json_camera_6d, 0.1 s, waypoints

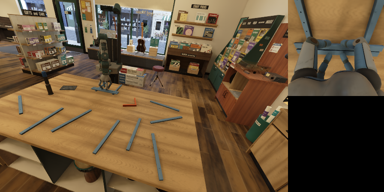R -428 -93 1333, -16 84 52, 53 52 -67, 46, tips 0 -33 157, 32 0 158, 0 32 157, -32 0 157. Base. Camera 695, 10 -85 -51
{"arm": {"position": [-0.428, -0.093, 1.333], "rotation": [0.833, -0.168, 0.527, 0.530, 0.515, -0.673], "gripper": 0.046, "thumb": [0.000, -0.033, 0.157], "index": [0.032, 0.000, 0.158], "middle": [0.000, 0.032, 0.157], "ring": [-0.032, 0.000, 0.157]}, "base": [0.000, 0.000, 0.000]}

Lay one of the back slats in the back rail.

{"arm": {"position": [-0.432, -0.113, 1.285], "rotation": [0.839, -0.170, 0.517, 0.523, 0.513, -0.680], "gripper": 0.046, "thumb": [0.000, -0.032, 0.157], "index": [0.032, 0.000, 0.157], "middle": [0.000, 0.032, 0.157], "ring": [-0.032, 0.000, 0.157]}, "base": [0.000, 0.000, 0.000]}
